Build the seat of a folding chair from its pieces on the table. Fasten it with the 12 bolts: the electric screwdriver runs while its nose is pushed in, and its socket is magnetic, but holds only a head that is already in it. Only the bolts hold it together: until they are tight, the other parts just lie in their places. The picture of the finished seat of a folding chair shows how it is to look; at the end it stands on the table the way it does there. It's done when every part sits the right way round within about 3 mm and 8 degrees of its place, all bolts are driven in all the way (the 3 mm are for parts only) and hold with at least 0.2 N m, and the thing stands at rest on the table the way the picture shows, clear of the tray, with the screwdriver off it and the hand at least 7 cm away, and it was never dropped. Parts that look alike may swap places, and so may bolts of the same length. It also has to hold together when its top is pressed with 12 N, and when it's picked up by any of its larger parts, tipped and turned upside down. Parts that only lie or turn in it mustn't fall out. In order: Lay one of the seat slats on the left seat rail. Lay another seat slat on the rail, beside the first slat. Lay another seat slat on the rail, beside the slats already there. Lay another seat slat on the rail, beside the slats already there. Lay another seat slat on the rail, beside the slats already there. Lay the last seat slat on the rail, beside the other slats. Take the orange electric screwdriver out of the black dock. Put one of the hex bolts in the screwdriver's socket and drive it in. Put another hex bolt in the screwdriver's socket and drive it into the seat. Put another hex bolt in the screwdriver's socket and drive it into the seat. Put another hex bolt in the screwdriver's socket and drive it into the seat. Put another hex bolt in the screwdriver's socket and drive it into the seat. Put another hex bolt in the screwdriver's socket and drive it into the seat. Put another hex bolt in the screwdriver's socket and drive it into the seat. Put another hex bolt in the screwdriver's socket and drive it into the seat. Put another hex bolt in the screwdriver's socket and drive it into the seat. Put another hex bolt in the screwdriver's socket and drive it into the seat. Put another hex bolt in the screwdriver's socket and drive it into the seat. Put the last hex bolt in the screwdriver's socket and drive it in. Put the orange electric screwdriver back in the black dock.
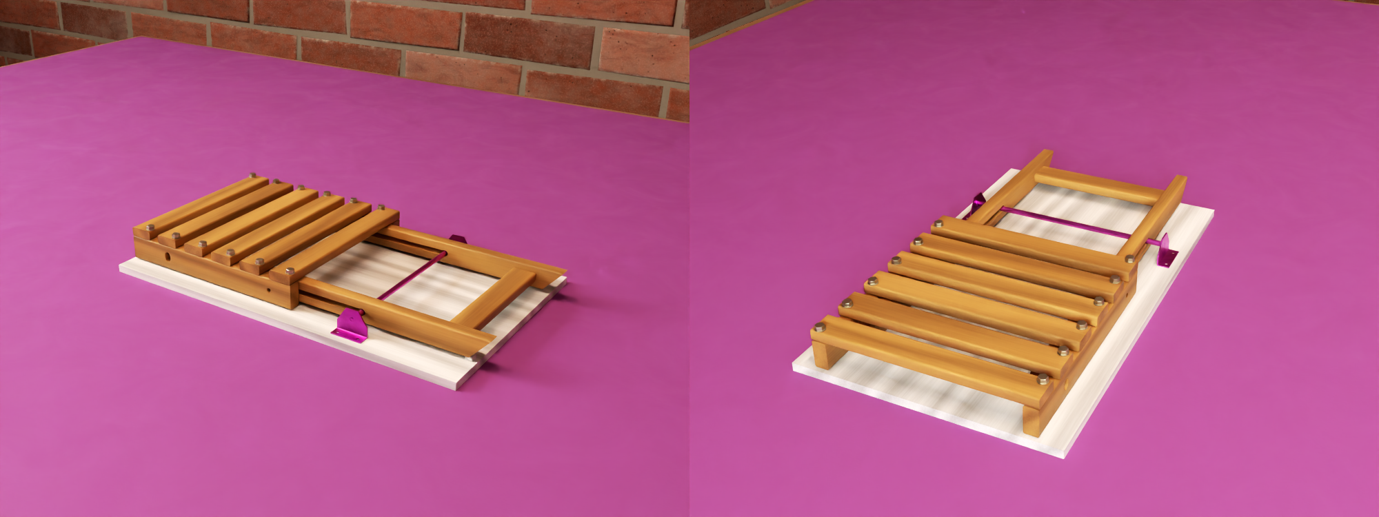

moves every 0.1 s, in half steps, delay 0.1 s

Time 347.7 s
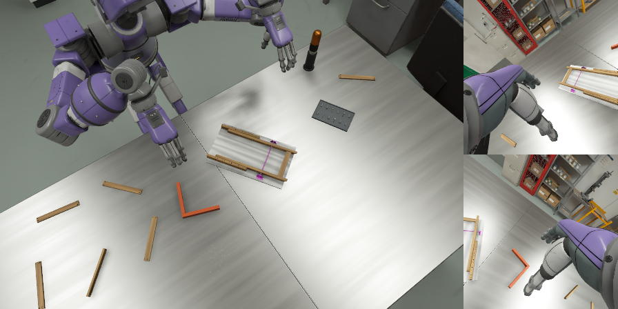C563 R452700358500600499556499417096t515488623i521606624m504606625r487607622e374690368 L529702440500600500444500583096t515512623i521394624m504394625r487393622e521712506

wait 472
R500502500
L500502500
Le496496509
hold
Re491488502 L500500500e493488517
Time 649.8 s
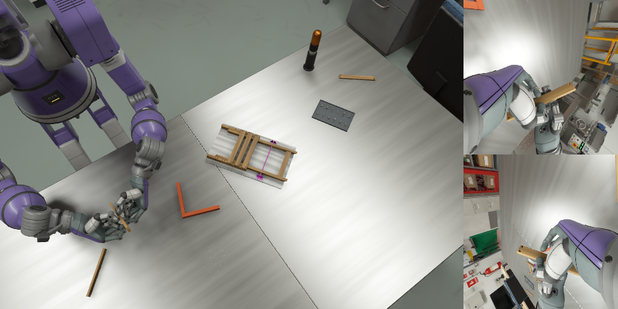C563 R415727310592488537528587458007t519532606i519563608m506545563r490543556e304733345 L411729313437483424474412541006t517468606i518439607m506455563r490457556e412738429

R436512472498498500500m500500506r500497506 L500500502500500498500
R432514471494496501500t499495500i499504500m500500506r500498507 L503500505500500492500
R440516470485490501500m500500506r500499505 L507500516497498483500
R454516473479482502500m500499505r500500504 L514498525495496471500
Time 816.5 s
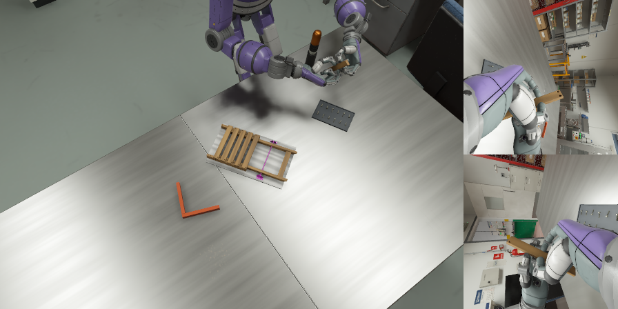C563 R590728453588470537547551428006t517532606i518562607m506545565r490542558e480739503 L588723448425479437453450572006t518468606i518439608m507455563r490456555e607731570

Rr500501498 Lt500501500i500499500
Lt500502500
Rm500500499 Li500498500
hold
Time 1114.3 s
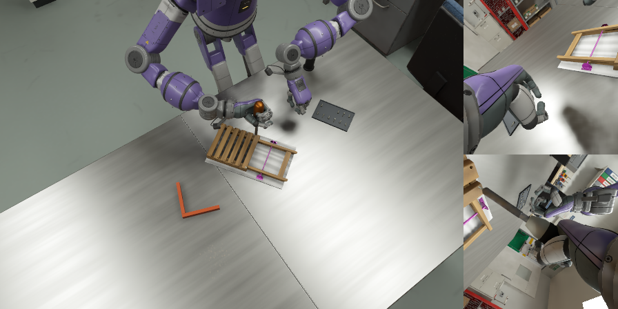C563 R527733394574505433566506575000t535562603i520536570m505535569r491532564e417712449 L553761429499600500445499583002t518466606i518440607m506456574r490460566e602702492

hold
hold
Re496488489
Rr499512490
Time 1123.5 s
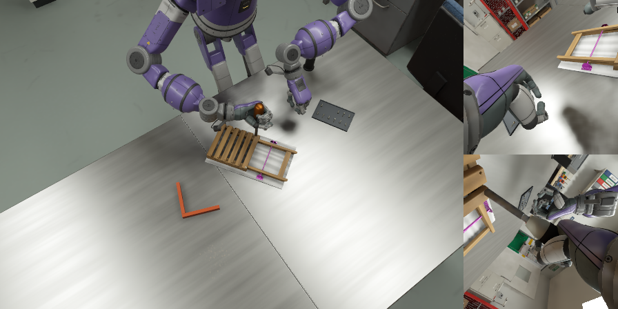C563 R527736394575505434566506575000t535563603i520537570m505536570r490532564e417713449 L553761429499600500445499583002t518466606i518440607m506456574r490460566e602702492

hold
R500508502498502498500i501509486m501509487e498496498
Rt498504498
Rt498505497
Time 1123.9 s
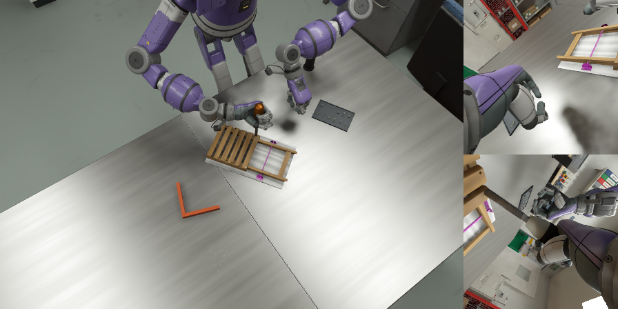C563 R527736394575505434566507575000t535564603i519537570m506536569r491532564e417711448 L553761429499600500445499583002t518466606i518440607m506456574r490460566e602702492

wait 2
R500506500t499506497i502509486
Rr500512489
hold
Rt499503498
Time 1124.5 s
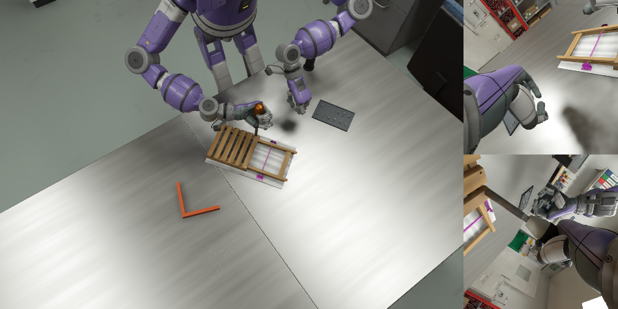C563 R527736394575505434566507575000t535564603i520537570m506536569r491532564e417711448 L553761429499600500445499583002t518466606i518440607m506456574r490460566e602702492

Rt499502498
hold
hold
Rt499502499m500509487
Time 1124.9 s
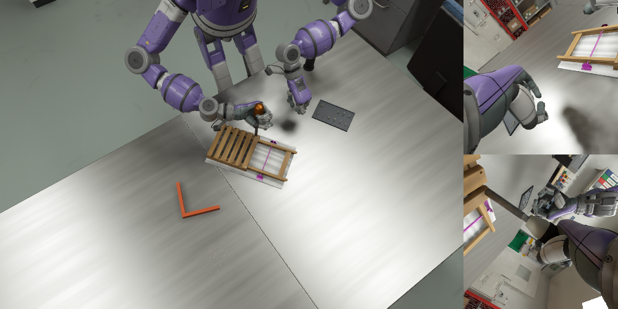C563 R527736394575505434566507575000t535563603i520537570m506536569r491532564e417711448 L553761429499600500445499583002t518466606i518440607m506456574r490460566e602702492

Rr499512489
hold
hold
hold
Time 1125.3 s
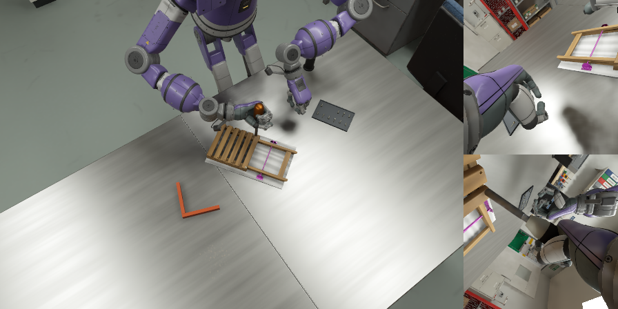C563 R527736394575505433566506575000t535563603i520537570m506536569r491532564e417711448 L553761429499600500445499583002t518466606i518440607m506456574r490460566e602702492

hold
Rr498512489
hold
hold
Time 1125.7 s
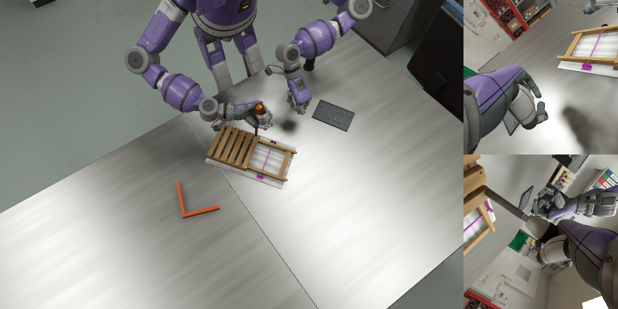C563 R527736394575505434566506575000t535563603i520537570m506536569r491532564e417711448 L553761429499600500445499583002t518466606i518440607m506456574r490460566e602702492

hold
hold
Rr499512489
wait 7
Rm499509487
Ri501509485
hold
hold
Rt499503498m500509487r500512490
R500506500500500498500t499504498 L502500500
R500506498502500500500i502509486 L510498502500502500500
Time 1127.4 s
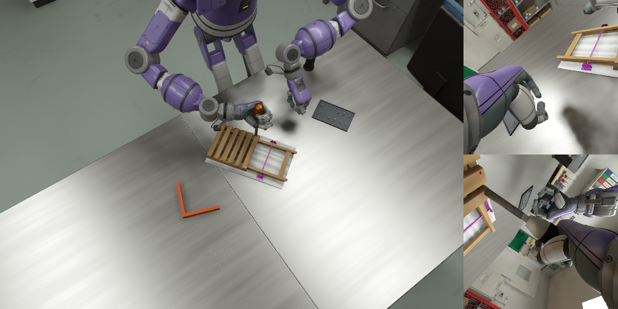C563 R527736394575505434566506575000t535563603i520536569m505536569r491532564e417711447 L553761429499600500445499583002t518466606i518440607m506456574r490460566e602702492

R503506496506500501500 L524496503498502500500t500501500i500499500
R504506491510502502500m501509487 L540494502498504500500
R505508485515502505500t499503498r499512490 L555492500496504499500
R508508479521500506500t499502499 L571490501496506499500e543468541
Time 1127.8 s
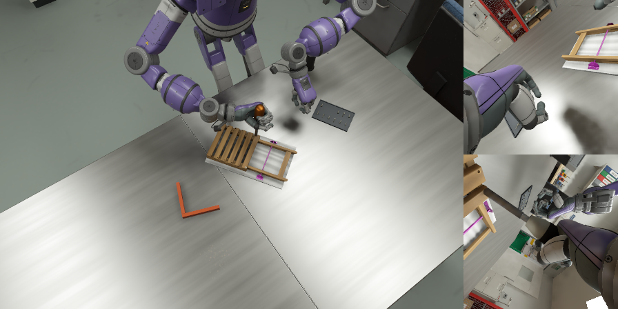C563 R528737391574513434566502575000t535563603i520536570m506536569r491532564e417709444 L562760430499600498447501585004t518467606i518439608m506456574r490460566e607699497

R510510478525500509500 L581492501496506499500
R509514475527500509500 L585496502496508499500
R507514475527502509500 L585502504494508499500
R506512477525502507500m500509487 L582510505494508499500
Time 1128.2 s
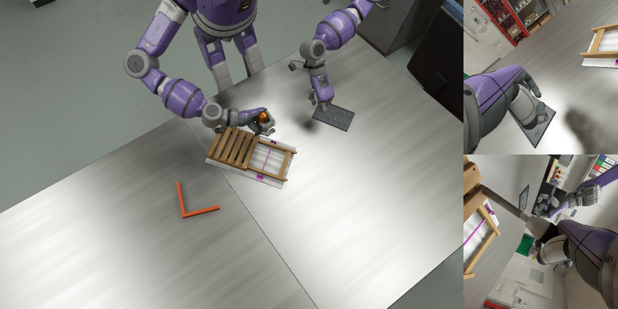C563 R530740386573528438567493574000t535563603i520536570m506535569r491532564e420704436 L579759430500600495452505588004t518467606i518439608m506456574r490460566e615693508

R506508479523500506500 L576520506496506499500e524482545
R505502483519500506500 L558528505498504502500
R503496486515502505500i501509486r498512490 L542534504498504502500
R501490492511502504500 L528540503
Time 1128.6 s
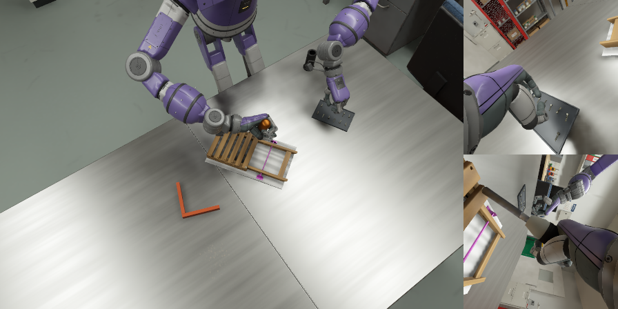C563 R531741383572536441567487573000t535563603i520536570m506535569r491532564e422702431 L590764430499600493454506589004t518467606i518439608m506456574r490460566e618691515

R503484496 L514542503498502500500
R502484500 L504536499
R500486500504500503500t499503498 L498526498
L498514500
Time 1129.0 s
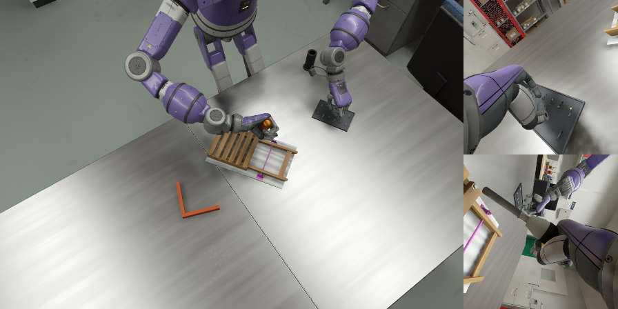C563 R531738383571538442567486573000t535563603i520536570m506535569r491532564e422700430 L592771430499600493455506589004t518467606i518439608m506456574r490460566e617695515

R498496500 L500506500
Rr499512490
hold
hold
hold
hold
Rm499509487
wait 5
Rm500509487
Rt499504498
Rt499503498
Rt499502499
hold
hold
hold
Rt499503498m501510488
Rt499504498
Rt499503498
Rt499502499
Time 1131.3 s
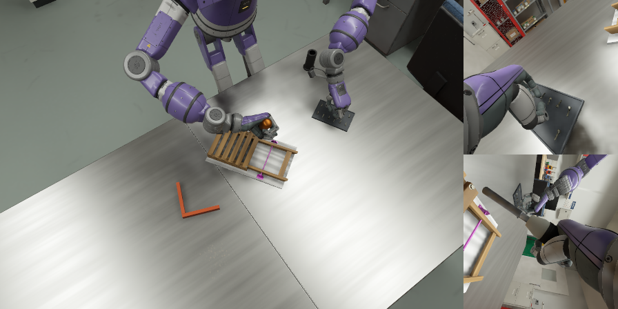C563 R531738382571539442567486573000t535563603i520536570m505536569r491532564e422700429 L592772430499600492455506589004t518467606i518439608m506456574r490460566e617695515

Ri502509487
Rm500509487
hold
hold
hold
hold
hold
Ri501509486m499509487
hold
hold
hold
hold
hold
hold
hold
Rm500509487
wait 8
Rm501509487
hold
hold
hold
hold
hold
Rm500509487
hold
hold
hold
hold
Rm499509487
hold
hold
hold
hold
hold
hold
hold
Rm500509487
L498502500498500498500
L496506499496500497500
L492508499494500497500
L494508497494500497500
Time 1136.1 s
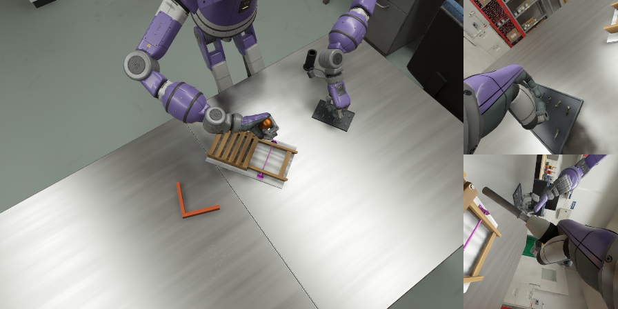C563 R531738382571539442567486573000t535563603i520536570m505536569r491532564e422700429 L591773430501600491455508589004t518467606i518439608m506456574r490460566e616697516

L493510497494500497500e494506497
L493510497494500497500
Rm501509488 L495510495
L498512498498500500500
